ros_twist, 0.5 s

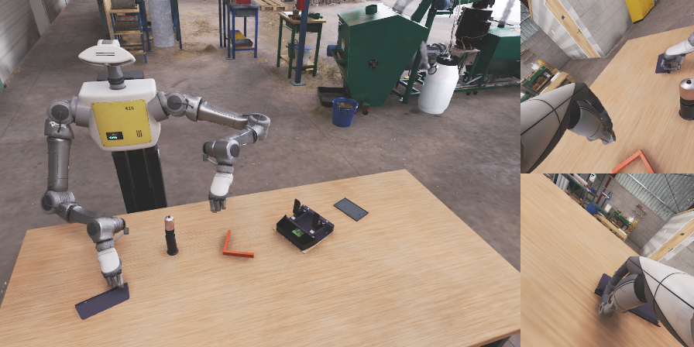R 672 -54 767, 18 4 -98, 96 19 18, 0, tips 19 47 122, 20 58 124, 7 49 68, -11 47 60. L 608 338 1018, 0 0 -100, -91 42 0, 0, tips 19 -46 122, 20 -56 123, 7 -48 70, -11 -45 63. Base. Camera 1580 218 1892, -78 23 -58, 25 97 4

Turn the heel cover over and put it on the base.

right_twist: {linear: {x: -0.048, y: -0.048, z: 0.001}, angular: {x: 0.00, y: -0.01, z: 0.47}}
right_gripper: {position: 0.000}
right_thumb: {thumb_x: 0.000, thumb_y: 0.000, thumb_z: 0.000}
right_index: {index_x: 0.000, index_y: 0.000, index_z: 0.000}
right_middle: {middle_x: 0.000, middle_y: 0.000, middle_z: 0.000}
right_ring: {ring_x: 0.000, ring_y: 0.000, ring_z: 0.000}
left_twist: {linear: {x: 0.000, y: 0.000, z: 0.000}, angular: {x: 0.00, y: 0.00, z: 0.00}}
left_gripper: {position: 0.001}
left_thumb: {thumb_x: 0.000, thumb_y: 0.000, thumb_z: 0.000}
left_index: {index_x: 0.000, index_y: 0.000, index_z: 0.000}
left_middle: {middle_x: 0.000, middle_y: 0.000, middle_z: 0.000}
left_ring: {ring_x: 0.000, ring_y: 0.000, ring_z: 0.000}
cmd_vel: {linear: {x: 0.000, y: 0.000}, angular: {z: 0.000}}
